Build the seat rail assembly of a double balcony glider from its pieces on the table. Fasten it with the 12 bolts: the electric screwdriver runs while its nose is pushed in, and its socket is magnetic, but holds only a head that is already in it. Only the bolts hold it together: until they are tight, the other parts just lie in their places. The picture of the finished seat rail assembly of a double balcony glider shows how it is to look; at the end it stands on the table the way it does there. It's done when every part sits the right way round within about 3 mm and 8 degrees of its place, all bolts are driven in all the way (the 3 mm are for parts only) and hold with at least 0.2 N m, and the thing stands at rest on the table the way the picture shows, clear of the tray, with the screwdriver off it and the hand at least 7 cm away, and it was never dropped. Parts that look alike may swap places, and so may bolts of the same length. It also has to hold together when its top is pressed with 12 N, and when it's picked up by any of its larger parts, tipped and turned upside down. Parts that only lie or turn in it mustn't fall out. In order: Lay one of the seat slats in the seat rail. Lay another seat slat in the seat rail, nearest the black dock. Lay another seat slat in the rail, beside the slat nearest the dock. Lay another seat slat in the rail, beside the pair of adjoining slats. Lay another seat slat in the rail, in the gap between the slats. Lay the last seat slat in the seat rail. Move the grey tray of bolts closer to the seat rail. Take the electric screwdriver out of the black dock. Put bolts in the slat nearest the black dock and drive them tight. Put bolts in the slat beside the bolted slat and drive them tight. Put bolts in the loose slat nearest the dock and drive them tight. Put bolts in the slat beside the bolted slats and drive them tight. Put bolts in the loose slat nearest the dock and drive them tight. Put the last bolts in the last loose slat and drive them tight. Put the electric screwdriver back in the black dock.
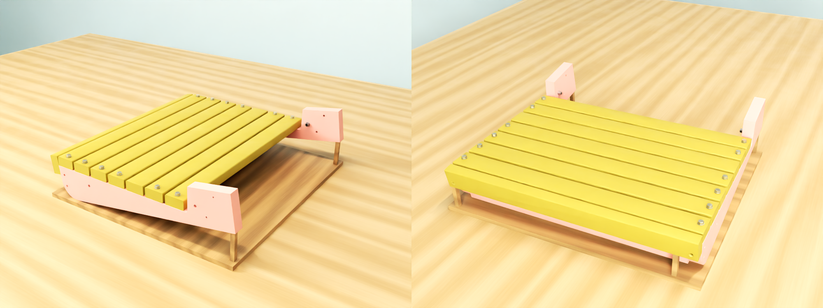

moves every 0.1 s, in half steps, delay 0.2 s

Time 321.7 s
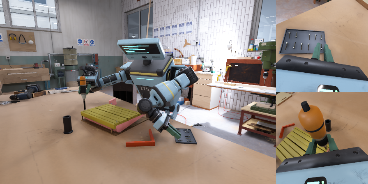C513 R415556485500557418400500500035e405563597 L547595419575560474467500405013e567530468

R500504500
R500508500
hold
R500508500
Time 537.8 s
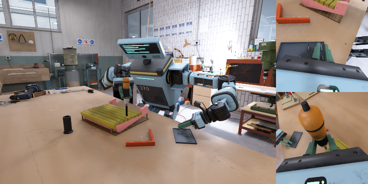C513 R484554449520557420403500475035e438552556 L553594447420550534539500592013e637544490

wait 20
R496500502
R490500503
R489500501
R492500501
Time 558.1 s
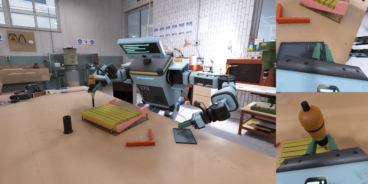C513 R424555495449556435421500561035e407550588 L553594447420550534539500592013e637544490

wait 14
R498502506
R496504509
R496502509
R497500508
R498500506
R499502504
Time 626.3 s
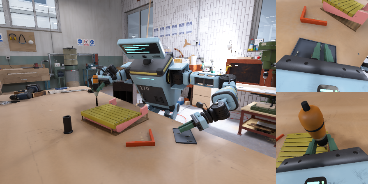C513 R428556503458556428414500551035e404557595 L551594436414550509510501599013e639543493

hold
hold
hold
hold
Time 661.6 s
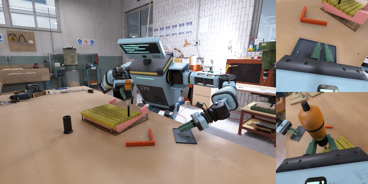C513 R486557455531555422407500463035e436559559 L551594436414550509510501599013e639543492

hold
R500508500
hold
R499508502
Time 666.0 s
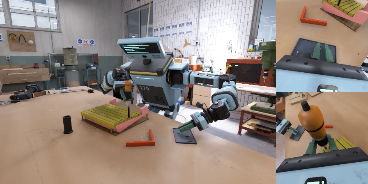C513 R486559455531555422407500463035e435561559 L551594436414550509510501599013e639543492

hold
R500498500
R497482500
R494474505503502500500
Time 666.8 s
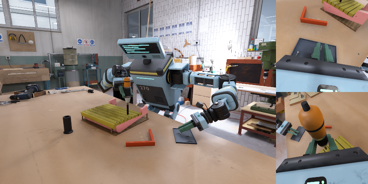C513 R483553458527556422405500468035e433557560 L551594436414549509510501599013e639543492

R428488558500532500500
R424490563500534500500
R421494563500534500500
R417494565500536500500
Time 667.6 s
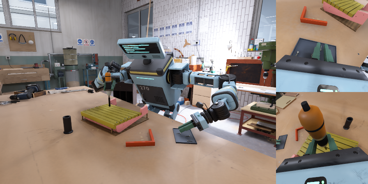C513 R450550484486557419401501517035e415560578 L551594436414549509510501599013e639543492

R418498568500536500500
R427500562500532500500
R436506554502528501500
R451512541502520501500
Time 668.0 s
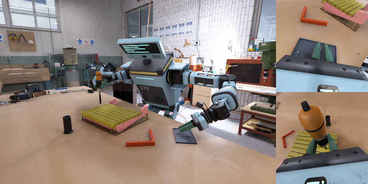C513 R432550497466557425409501541035e409560588 L551594436414550509510501599013e639543492

R469514527500514500500e485498529
R486512515e486488522
R494508508
R499508504e494492508
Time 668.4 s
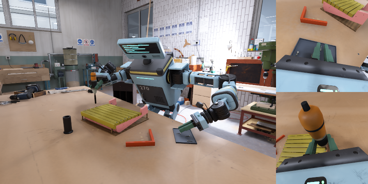C513 R425553504458557429414501551035e405560594 L551594436414550509510501599013e639543492

R502506501
R500504500
R500504500
R500506500
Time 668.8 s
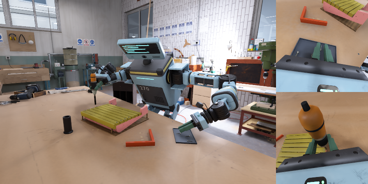C513 R425554504458557429414500551035e404559595 L551594436414550509510501599013e639543492

R501504498
hold
R502500501
hold
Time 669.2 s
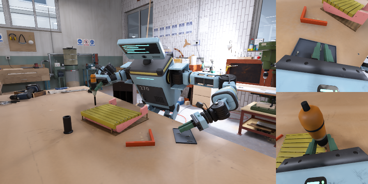C513 R425555504458557429414501551035e405560596 L551594436414550509510501599013e639543493

hold
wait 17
R507500498
R512500494
R512500494
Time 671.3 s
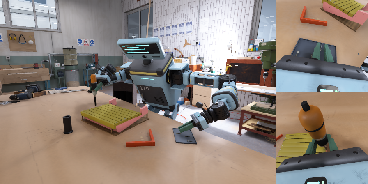C513 R425556504458557429414501551035e405560595 L551594436414550509510501599013e639543492

R511500496
R507500498
R503500500
R502502501
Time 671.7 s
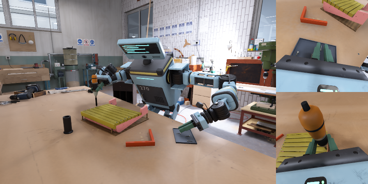C513 R427556503458557429414500551035e406560593 L551594436414550509510501599013e639543492

R502502501
R502500501
hold
hold
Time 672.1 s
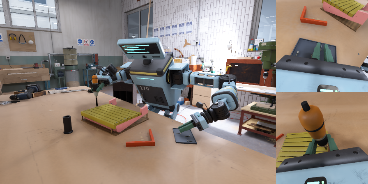C513 R428557503458557429414500551035e406561593 L551594436414550509510501599013e639543492

hold
hold
hold
hold
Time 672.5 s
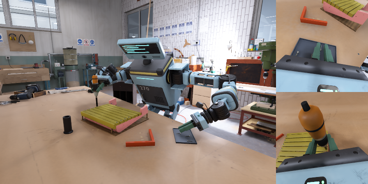C513 R428557503458557429414500551035e406561593 L551594436414550509510501599013e639543492

hold
hold
hold
hold
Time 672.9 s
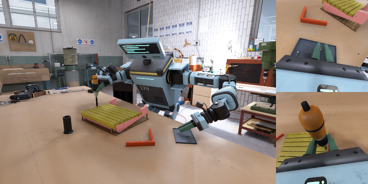C513 R428557503458557429414500551035e406561593 L551594436414550509510501599013e639543492

hold
hold
hold
R500502500
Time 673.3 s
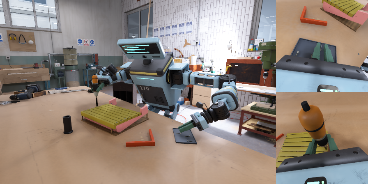C513 R428557503458557429414500551035e406561593 L551594436414550509510501599013e639543492

R500506500
R500508500
R500510500
hold
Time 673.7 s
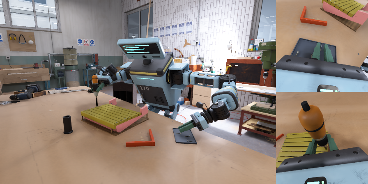C513 R428557503458557429414501551035e406561594 L551594436414550509510501599013e639543492

R500508500
hold
R499510502
hold
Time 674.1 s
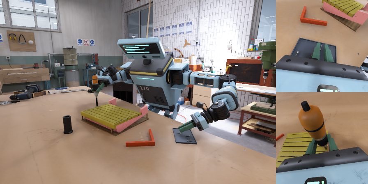C513 R428557503458556428414501551035e406562594 L551594436414550509510501599013e639543492

hold
R500510500
hold
R500508500
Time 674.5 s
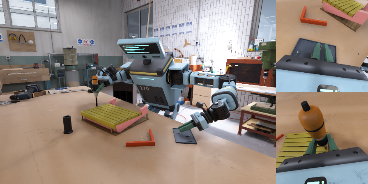C513 R428557503458556429414501551035e406562594 L551594436414550509510501599013e639543492

hold
R500510500
hold
hold
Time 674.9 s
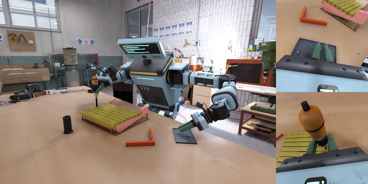C513 R428558503458556429414500551035e406562594 L551594436414550509510501599013e639543492

hold
R500510500
hold
hold
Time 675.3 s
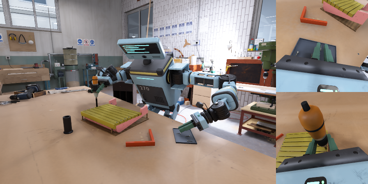C513 R428558503458556429414500551035e406562594 L551594436414550509510501599013e639543492

hold
R500510500
hold
hold
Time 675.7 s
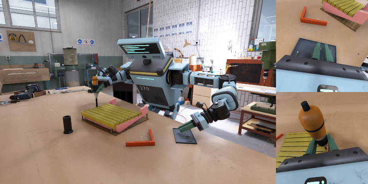C513 R428558503458556429414500551035e406562594 L551594436414550509510501599013e639543492

R500510500
hold
hold
R500510500
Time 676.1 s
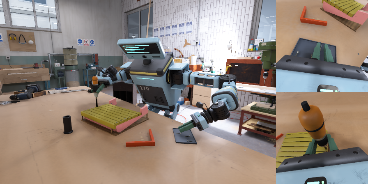C513 R428559503458556429414501551035e406562594 L551594436414550509510501599013e639543492

hold
R500510500
hold
hold
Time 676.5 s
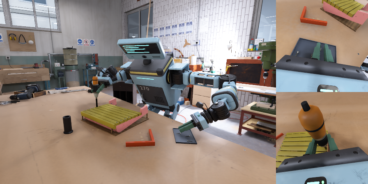C513 R428559503458556428414501550035e406562595 L551594436414550509510501599013e639543492

hold
hold
Re535564481
R500506500
R500494500e503500492
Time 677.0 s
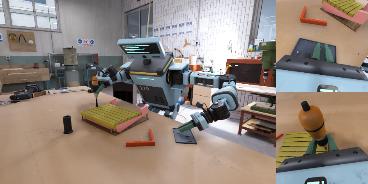C513 R428558503458556429414500551035e408567593 L551594436414550509510501599013e639543492

R499478502e484458498
R497472500e487458497
R499468502
R502484501
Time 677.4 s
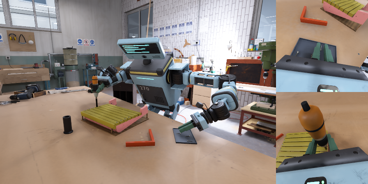C513 R427556503458557429414501551035e407564592 L551594436414550509510500599013e639543492

hold
R500498500
hold
hold
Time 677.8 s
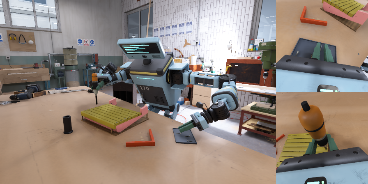C513 R427553503458557429414500551035e407562591 L551594436414550509510500599013e639543492

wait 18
L501504498501498498500
L501508498
L500510500
L500510500
L500508500
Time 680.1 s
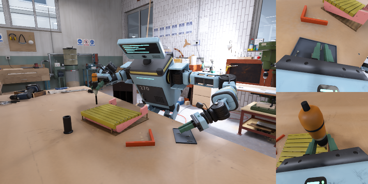C513 R427553503458557429414500551035e407562591 L551595436414550508510500600013e639543492

L500508500
L500508500
L501508498
hold
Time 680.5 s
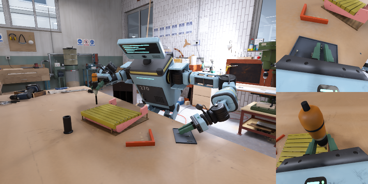C513 R427553503458557429414500551035e407562591 L551597436414550508510500600013e639543492

L500500500
hold
hold
hold
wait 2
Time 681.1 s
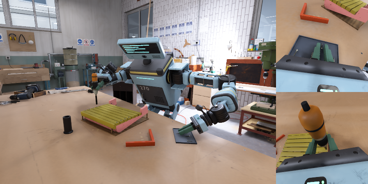C513 R427553503458557429414501551035e407562591 L551598436414550508509500600013e638544492

L502500501500500500487
hold
hold
L501498498
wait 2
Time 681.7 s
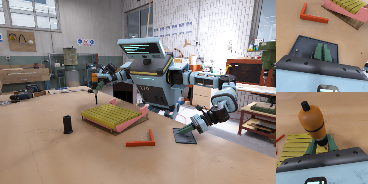C513 R427553503458557429414500551035e407562591 L551598436414550508510500600006e639544492

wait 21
R500494503 L500494500
R496480509e488474509 L499478502
R486470525e478460526 L491460508504496498500
R469466550 L473444522509490492500
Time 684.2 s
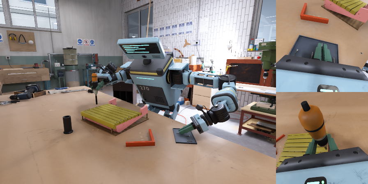C513 R427553503459557429414501551035e406560592 L551596436414550508509500600006e639543492

R456470570 L454440533513484487500
R451480583 L443446542518480483500
R450488588 L433456544519476482500
R448494591 L431466540520476480500
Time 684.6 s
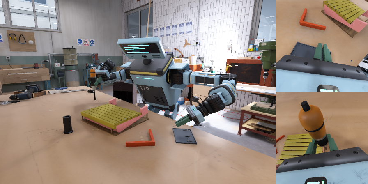C513 R420546515459557429414501551035e400556606 L544585441417556505500492600006e641541494

R445498591 L432474539522476481500
R445498591 L434478540522474481500
R450498585 L434482543520474480500
R456498577 L433486544520474480500
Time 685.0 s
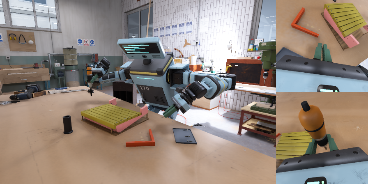C513 R408546534459557429414501551035e397555632 L530578450425567500480479596006e635541489

R465500562 L436488544520474480500e438490455
R473498545e518474575 L438492545522474481500
R484498528 L440494545522474481500e427486457
R493500512 L439496544520476480500
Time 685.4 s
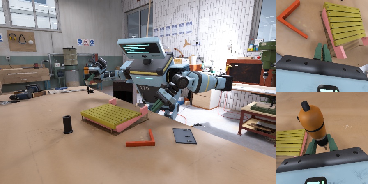C513 R399545550458557429414500551035e401549655 L515574459436577497459470586006e622540479

L436488544519476482500
L436496547520474480500
L436494544520474480500
L435494546522476481500e402476480
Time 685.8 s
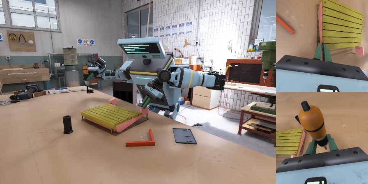C513 R398545552458557429414500551035e402548658 L501573469448586499439465571006e603536471

L435494546521476483500
L436496547519476482500
L435498549520476480500
L435496549520476480500
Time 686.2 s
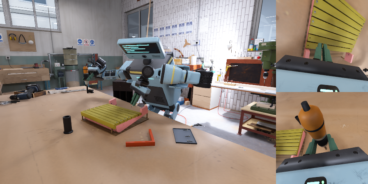C513 R398545552458557429414500551035e402548658 L487572479461592504423465553006e581532467

L437496550519476482500
L438494551519476482500e410482519
Re500502500 L438494551519476482500
L437498550521474483500
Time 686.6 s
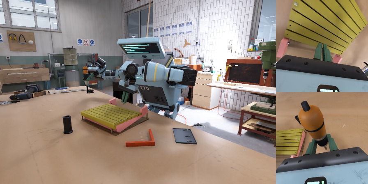C513 R398545552458557429414500551035e402548658 L473572490473596512410471532006e560529470

L438506548522474481500
L438504548519476482500
L437506553519476482500
L435508551519476482500
